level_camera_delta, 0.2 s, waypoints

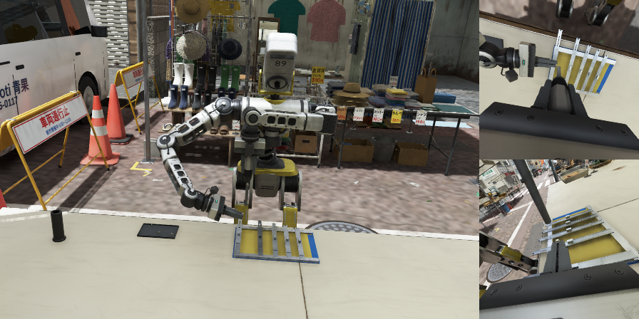R 39 756 1425, 95 31 -2, -6 10 -99, 2. L 61 564 1426, 0 100 1, 100 0 -5, 30. Base. Camera 1608, 2 34 94, 100 -5 0

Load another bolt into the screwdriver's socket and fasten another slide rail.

R511504499489497494498 L501504499500500500470
